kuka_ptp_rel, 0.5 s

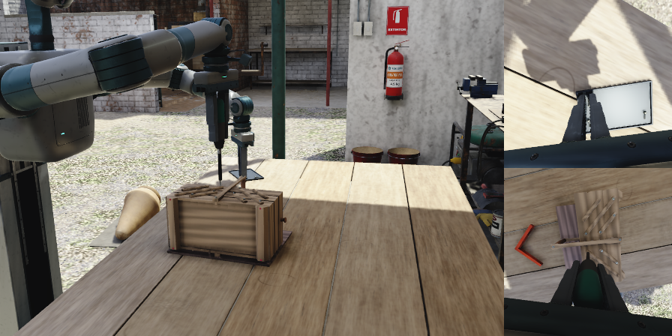R joints 101 21 -84 99 -78 98 -80, 570 -38 1059, 0 0 -100, -34 -94 0, 32. L joints 74 80 -92 104 -98 73 60, 479 550 787, 0 1 -100, -56 83 1, 7. Torso joints 667. Base. Camera 962 -1292 1329, -23 94 -26, 97 23 -2

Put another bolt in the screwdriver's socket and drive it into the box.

R: PTP_REL {A1 -0.43, A2 0.13, A3 -0.21, A4 0.37, A5 -0.42, A6 -0.34, A7 0.13}
R: GRIP(22.5)
L: GRIP(8.6)
